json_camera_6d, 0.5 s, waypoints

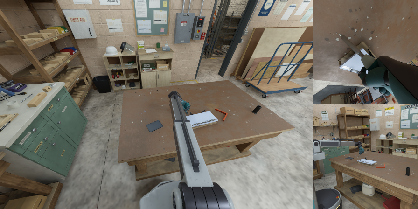R 312 75 994, 64 66 -39, 39 15 91, 0, tips 36 65 101, 20 31 74, 5 28 74, -8 26 68, -20 28 68. Base. Camera 872, 0 -74 -67
{"arm": {"position": [0.312, 0.075, 0.994], "rotation": [-0.659, 0.735, 0.160, 0.391, 0.153, 0.907], "gripper": 0.000, "thumb": [0.036, 0.065, 0.101], "index": [0.020, 0.031, 0.074], "middle": [0.005, 0.028, 0.074], "ring": [-0.008, 0.026, 0.068], "little": [-0.020, 0.028, 0.068]}, "base": [0.000, 0.000, 0.000]}

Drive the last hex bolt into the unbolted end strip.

{"arm": {"position": [0.427, 0.061, 0.967], "rotation": [-0.547, 0.736, 0.399, 0.626, 0.043, 0.779], "gripper": 0.000, "thumb": [0.035, 0.068, 0.101], "index": [0.020, 0.030, 0.068], "middle": [0.005, 0.029, 0.073], "ring": [-0.009, 0.026, 0.061], "little": [-0.018, 0.028, 0.053]}, "base": [0.000, 0.000, 0.000]}
